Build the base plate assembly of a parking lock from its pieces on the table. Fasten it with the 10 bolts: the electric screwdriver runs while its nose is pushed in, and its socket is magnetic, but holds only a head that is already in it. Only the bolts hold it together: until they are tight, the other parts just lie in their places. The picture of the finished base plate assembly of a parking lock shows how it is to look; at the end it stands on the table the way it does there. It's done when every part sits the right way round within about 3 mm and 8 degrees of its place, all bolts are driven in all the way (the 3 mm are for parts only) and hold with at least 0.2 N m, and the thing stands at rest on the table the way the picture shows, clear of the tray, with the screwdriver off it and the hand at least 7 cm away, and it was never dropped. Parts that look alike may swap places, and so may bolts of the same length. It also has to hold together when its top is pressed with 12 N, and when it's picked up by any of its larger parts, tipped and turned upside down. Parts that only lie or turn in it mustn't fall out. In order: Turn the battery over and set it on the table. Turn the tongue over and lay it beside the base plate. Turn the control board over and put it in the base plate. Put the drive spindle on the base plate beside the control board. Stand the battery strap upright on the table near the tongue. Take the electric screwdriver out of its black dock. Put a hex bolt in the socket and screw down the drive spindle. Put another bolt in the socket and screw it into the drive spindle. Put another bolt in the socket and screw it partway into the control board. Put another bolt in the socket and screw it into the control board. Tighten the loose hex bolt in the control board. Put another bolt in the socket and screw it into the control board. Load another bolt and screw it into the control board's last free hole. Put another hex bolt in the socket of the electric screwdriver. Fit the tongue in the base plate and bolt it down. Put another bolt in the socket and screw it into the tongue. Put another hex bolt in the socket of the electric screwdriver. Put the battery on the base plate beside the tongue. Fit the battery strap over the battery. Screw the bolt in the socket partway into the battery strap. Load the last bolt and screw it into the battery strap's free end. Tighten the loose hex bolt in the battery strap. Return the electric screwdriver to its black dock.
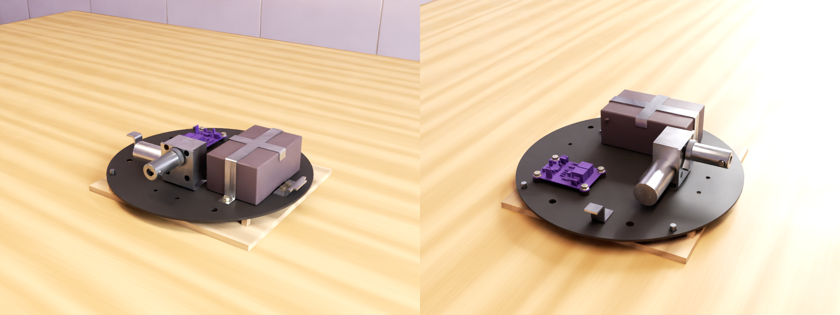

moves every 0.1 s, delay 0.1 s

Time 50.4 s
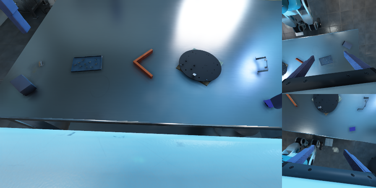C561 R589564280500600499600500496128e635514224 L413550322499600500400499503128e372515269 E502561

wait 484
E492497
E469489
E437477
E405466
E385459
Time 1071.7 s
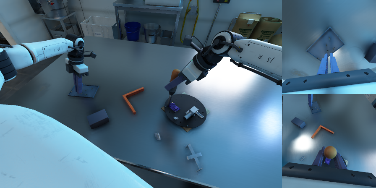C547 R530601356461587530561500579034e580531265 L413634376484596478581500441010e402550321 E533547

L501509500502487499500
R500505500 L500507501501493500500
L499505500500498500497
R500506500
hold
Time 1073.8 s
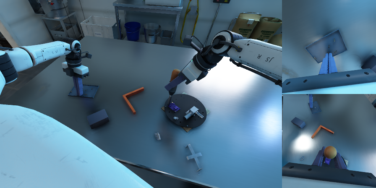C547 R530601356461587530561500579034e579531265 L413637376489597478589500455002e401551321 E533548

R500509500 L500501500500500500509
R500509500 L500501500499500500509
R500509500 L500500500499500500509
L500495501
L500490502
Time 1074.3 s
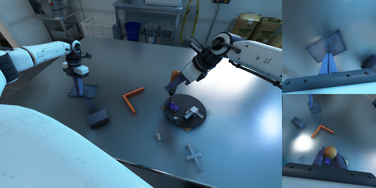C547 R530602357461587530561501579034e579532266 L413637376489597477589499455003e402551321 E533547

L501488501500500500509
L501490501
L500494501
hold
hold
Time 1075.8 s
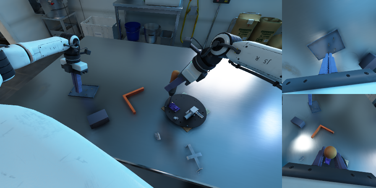C547 R530602357461587530561501579034e579532266 L413632377489597478589500455003e401549321 E533548

hold
hold
hold
hold
hold
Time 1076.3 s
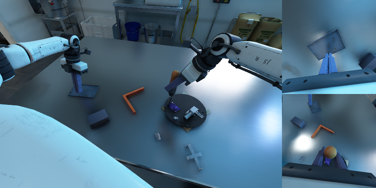C547 R530602356461587530561500579034e579532266 L413632377489597478589500455003e401549321 E533548

hold
hold
hold
hold
hold
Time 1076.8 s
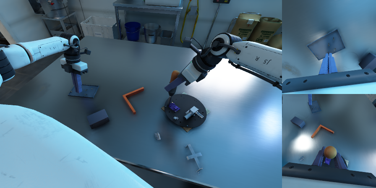C547 R530602357461587530561500579034e579532266 L413632377489597478589500455003e401549321 E533547

hold
hold
hold
hold
hold
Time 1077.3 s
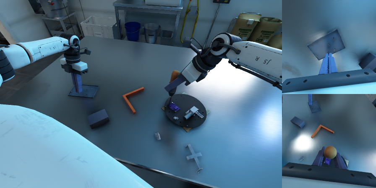C547 R530602357461587530561500579034e579532266 L413632377489597478589500455003e401549321 E533548

hold
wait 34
R500506500 L501498501
R500505500 L501494500
R500502500 L503489499499501499500
R501498500 L507484497499503498500
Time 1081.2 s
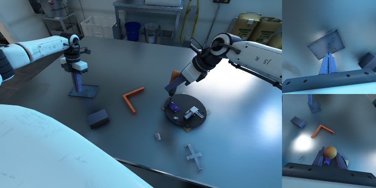C547 R530602356461587530561501579034e579532266 L413631376489597478589500455003e400548320 E533547

R500494500 L516485492499506494500
R500490499 L525489486498510490500
R500482499 L534493480497514486500
R500479499 L542496475497517483500
R500479499 L547499475498518481500
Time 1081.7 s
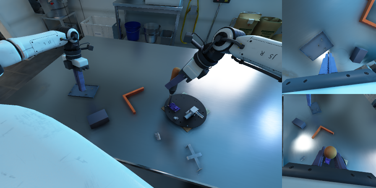C547 R530597356461587530561501579034e579529265 L424624370500597476580486442003e396546317 E533548

R500478499 L547500477499518481500
R501480495501499502500 L548501477500518481500
R502486490502499505500 L549502476502518480500
R505492484504498508500 L548501476503517480500
R507496477505497511500 L547498476504517480500
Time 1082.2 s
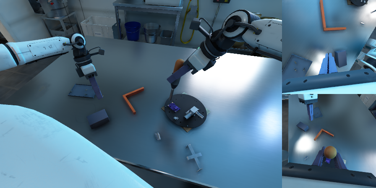C547 R531587354458585531561501580034e584524262 L451624356524593472545463419003e393546314 E533548

R509500473506497513500 L547498475505517480500
R509503472507496514500 L547499474506516480500
R508504471507496515500 L548498475507515480500
R508504470507496515500 L549498477508515480500
R509504470507496515500 L550498477509514480500e505507503
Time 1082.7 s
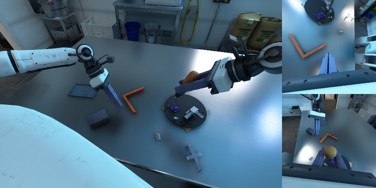C547 R535588339437568538555505583034e606534245 L478622342548582470503464407003e392547313 E533547

R509505470507496515500 L550498476510514480500
R508505468508496514500 L547498477511513481500
R507504467508497514500 L542500477511511482500
R506503470507497513500 L536503481509509485500
R505504475506497512500 L529508485507506488500
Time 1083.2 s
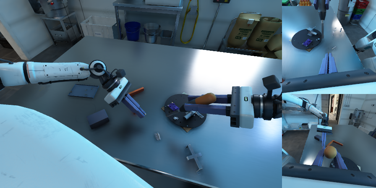C547 R540591320418539541547507588034e617557219 L507622328569566469466491406003e396556315 E533548

R502507484504498509500 L521513490504503493500
R497509491502498505500 L514515494502501497500
R493509498501499502500 L509511496
R492509502 L505506497
R494507503 L502502499
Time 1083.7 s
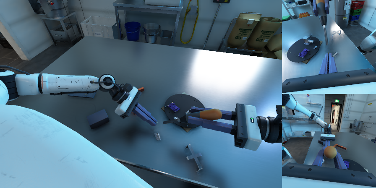C547 R540595314413527541544507590034e616565215 L516627323573561470462500408003e400562315 E533547

R496504502 L501500500
R498501501
hold
hold
L500500500
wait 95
R499500500
R498502500
